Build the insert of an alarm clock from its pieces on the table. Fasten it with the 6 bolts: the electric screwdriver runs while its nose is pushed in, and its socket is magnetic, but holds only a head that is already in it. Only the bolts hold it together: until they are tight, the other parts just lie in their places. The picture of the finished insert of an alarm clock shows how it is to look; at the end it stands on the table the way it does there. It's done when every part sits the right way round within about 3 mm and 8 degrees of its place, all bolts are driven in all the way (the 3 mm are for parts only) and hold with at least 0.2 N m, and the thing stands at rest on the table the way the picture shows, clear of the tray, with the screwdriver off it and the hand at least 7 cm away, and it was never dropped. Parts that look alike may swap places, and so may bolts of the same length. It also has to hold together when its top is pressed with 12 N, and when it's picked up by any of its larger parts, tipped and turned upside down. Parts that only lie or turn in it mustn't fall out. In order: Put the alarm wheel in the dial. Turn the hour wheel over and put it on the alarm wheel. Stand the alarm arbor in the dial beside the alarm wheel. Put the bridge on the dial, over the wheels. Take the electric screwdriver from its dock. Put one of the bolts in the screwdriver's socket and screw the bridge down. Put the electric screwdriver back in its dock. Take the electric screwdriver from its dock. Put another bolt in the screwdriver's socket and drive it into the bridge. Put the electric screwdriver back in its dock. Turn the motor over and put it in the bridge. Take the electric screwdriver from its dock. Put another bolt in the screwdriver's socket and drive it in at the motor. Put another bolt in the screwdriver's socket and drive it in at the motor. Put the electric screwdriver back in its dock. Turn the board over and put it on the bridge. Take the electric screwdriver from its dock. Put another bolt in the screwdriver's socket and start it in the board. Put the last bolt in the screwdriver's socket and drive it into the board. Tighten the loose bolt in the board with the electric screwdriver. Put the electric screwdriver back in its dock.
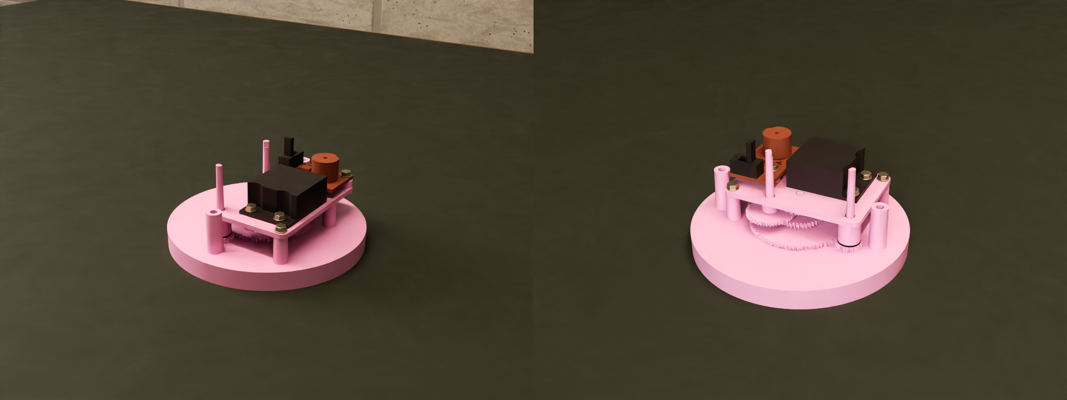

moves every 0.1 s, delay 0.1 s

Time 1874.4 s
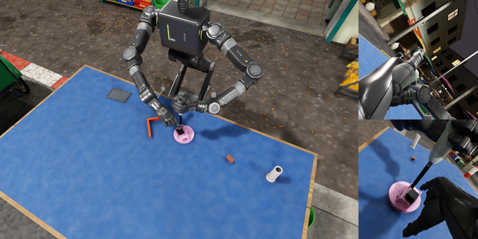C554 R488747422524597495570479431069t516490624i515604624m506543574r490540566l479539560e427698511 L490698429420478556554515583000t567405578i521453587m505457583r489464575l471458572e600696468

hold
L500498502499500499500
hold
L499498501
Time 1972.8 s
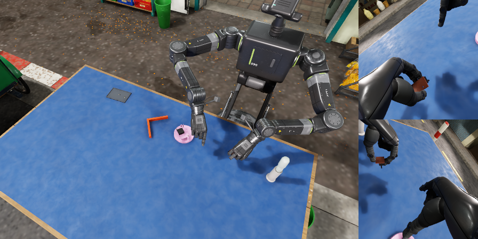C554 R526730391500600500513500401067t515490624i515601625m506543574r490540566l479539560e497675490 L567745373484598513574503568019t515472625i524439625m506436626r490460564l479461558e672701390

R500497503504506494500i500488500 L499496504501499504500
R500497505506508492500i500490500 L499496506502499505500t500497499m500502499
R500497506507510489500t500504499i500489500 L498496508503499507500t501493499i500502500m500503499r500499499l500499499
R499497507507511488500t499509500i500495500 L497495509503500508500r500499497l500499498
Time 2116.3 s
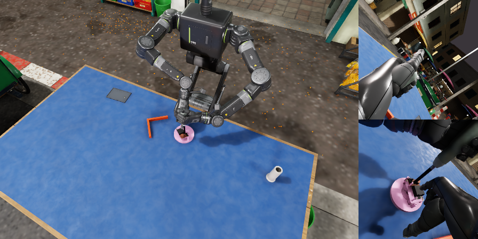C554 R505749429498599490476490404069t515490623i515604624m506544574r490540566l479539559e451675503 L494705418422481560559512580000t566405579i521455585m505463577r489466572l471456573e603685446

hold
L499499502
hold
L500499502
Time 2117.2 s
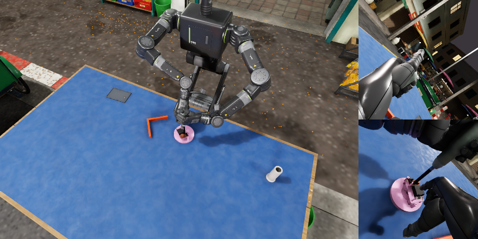C554 R505749429498599490476490404069t515490623i515604624m506544574r490540566l479539559e451675503 L494706418422481560559512580000t566405579i521455585m505463577r489466572l471456573e602686446

hold
L500498502
hold
L500498501
hold
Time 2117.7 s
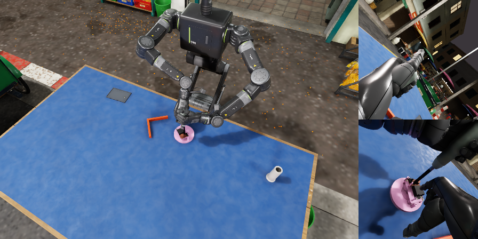C554 R505749429498599490476490404069t515490623i515604624m506544574r490540566l479539559e451675503 L494706418422481560559512580000t566405579i521455585m505463577r489466572l471456573e603686446

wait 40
L499500501
L499502501
L499504502
L500506501
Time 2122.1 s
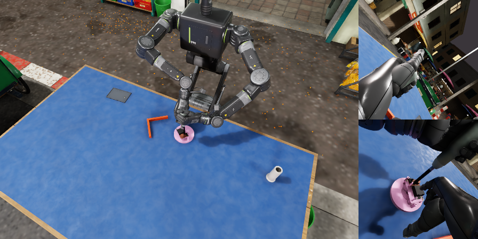C554 R505749430498599490476490404069t515490623i515604624m506544574r490540566l479539559e451675503 L493706418422481560559512580000t566405579i521455585m505463577r489466572l471456573e602686446

hold
hold
hold
hold
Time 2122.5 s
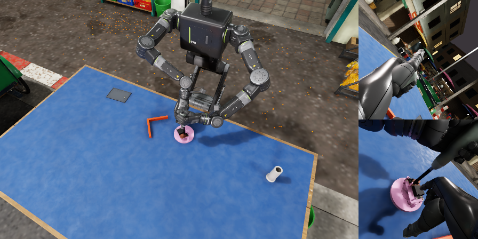C554 R505749430498599490476490404069t515490623i515604624m506544574r490540566l479539559e451675503 L493706418422481560559512580000t566405579i521455585m505463577r489466572l471456573e602686446

hold
hold
hold
hold
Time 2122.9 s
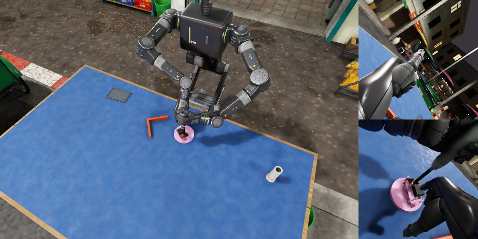C554 R505749430498599490476490404069t515490623i515604624m506544574r490540566l479539559e451675503 L493706418422481560559512580000t566405579i521455585m505463577r489466572l471456573e602686446

hold
hold
hold
hold
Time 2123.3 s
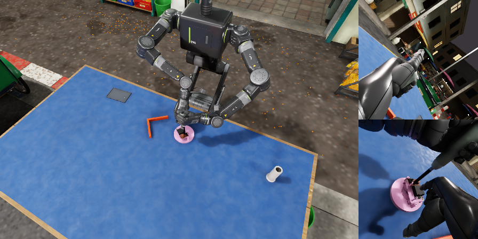C554 R505749430498599490476490404069t515490623i515604624m506544574r490540566l479539559e451675503 L493706418422481560559512580000t566405579i521455585m505463577r489466572l471456573e602687446

L500501501
L500499501
L500498501
L500498501
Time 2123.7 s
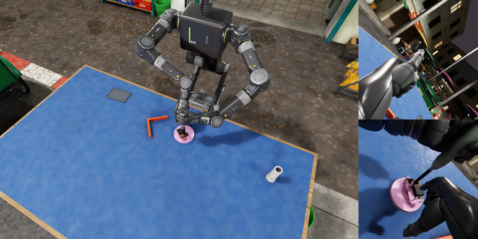C554 R505749429498599490476490404069t515490623i515604624m506544574r490540566l479539559e451675503 L493706418422481560559512580000t566405579i521455585m505463577r489466572l471456573e602686446

hold
hold
hold
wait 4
L499498502
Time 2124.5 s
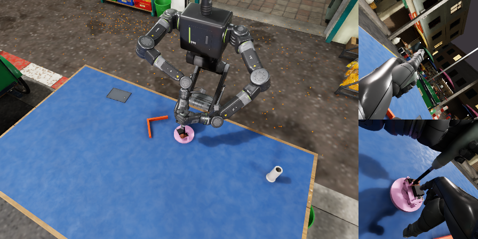C554 R505749429498599490476490404069t515490623i515604624m506544574r490540566l479539559e451675503 L493706418422481560559511580000t566405579i521455585m505464576r489466572l471456573e602686446

hold
hold
hold
hold
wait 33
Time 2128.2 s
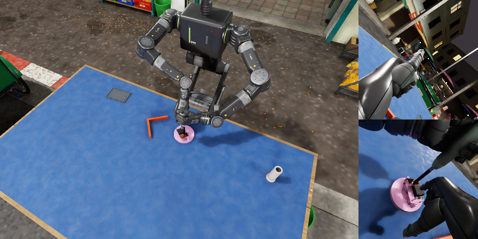C554 R505749429498599490476490404069t515490623i515604624m506544574r490540566l479539559e451675503 L493706418422481560559512580000t566405579i521455585m505464576r489466572l471456573e602686446

hold
hold
L500497502
L500495502
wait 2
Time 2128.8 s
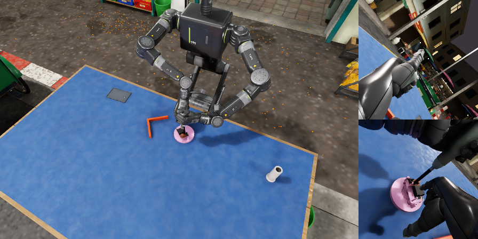C554 R505749429498599490476490404069t515490623i515604624m506544574r490540566l479539559e451675503 L493705418422481560559512580000t566405579i521455585m505464576r489466572l471456573e603686446

hold
hold
hold
hold
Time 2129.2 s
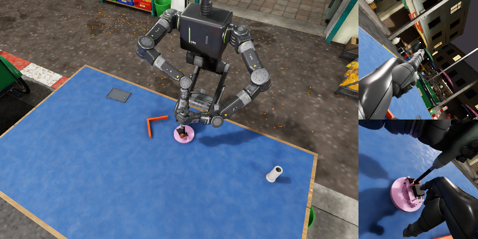C554 R505749429498599490476490404069t515490623i515604624m506544574r490540566l479539559e451675503 L493705418422480560559512580000t566405579i521455585m505464576r489466572l471456573e603686446

hold
hold
hold
hold
